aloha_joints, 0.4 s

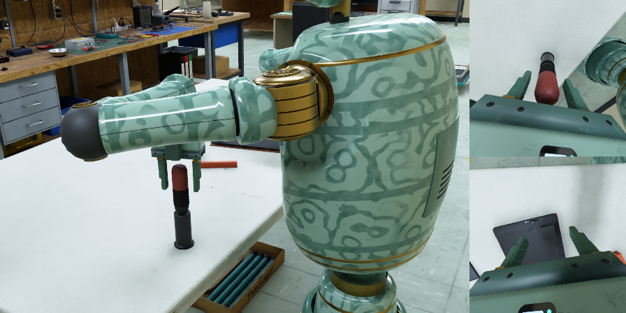R joints 92 67 -101 77 123 -105 30, 446 -511 104, -25 -6 -97, -23 97 0, 82. L joints 92 42 -92 126 115 -106 49, 380 146 159, 0 0 -100, -93 -36 0, 64. Torso joints 297. Base. Camera -269 937 648, 50 -78 -38, -85 -53 -2
[1.606, 0.731, -1.613, 2.207, 2.014, -1.849, 0.862, 0.58, 1.603, 1.172, -1.762, 1.347, 2.151, -1.840, 0.529, 0.75, 0.297, 0.000, 0.000, 0.000]

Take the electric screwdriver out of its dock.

[1.593, 0.728, -1.620, 2.206, 1.989, -1.844, 0.864, 0.56, 1.603, 1.172, -1.762, 1.347, 2.151, -1.840, 0.529, 0.75, 0.297, 0.000, 0.000, 0.000]
